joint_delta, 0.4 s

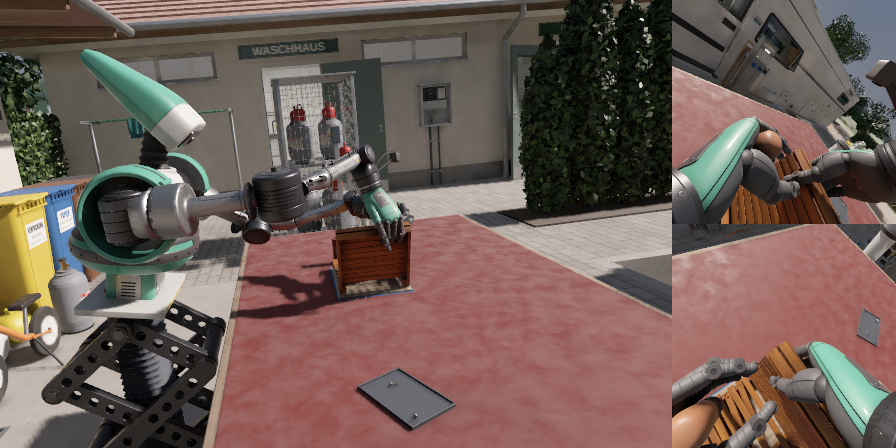R joints 104 12 -86 67 72 -94 125, 633 4 164, 4 43 -90, 40 -83 -38, 0, tips 28 48 123, 19 71 123, 3 51 126, -12 52 119, -28 103 103. L joints 57 27 -33 74 105 -45 23, 665 36 195, -13 -97 -19, -99 13 0, 38, tips 12 -9 124, 21 -62 126, 4 -63 125, -13 -63 121, -28 -65 109. Torso joints 180. Base. Camera 359 -1144 481, 12 97 -22, 99 -14 -9

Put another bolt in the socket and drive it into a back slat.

R504489496492498497492500t494540474i502484498m502483492r500500500l500500500 L499496491504493506511484t503477500i500500499m500500500r500500500l500500500 B500500500
